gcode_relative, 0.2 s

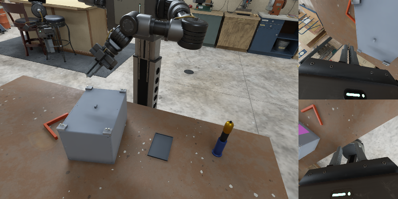R 469 -333 284, 11 21 -97, -19 -96 -23, 39. L 599 118 321, 60 -41 -68, 4 87 -49, 6. Base. Camera 1058 660 678, -72 -38 -58, -50 87 5

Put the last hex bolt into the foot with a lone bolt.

T2 G91 G1 X-23.0 Y-27.3 Z-24.9 A7.1 B-6.6 C-10.3 S0.2
